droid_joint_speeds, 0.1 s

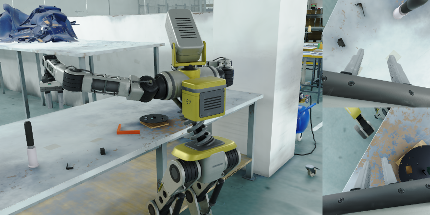R joints 91 47 -93 91 -65 95 -105, 413 -197 154, -36 21 -91, 50 87 -1, 24. L joints 137 74 -129 78 -82 106 132, 383 528 251, -13 3 -99, 74 67 -7, 52. Torso joints 355. Base. Camera -1146 878 649, 82 -50 -27, -53 -85 -3

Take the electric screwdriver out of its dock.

[0.00, 0.00, 0.00, 0.00, 0.00, 0.00, -0.01, 0.78, 0.04, 0.23, 0.07, -0.51, -0.32, -0.03, 0.28, 0.53, 0.000, 0.000, 0.000, 0.00]
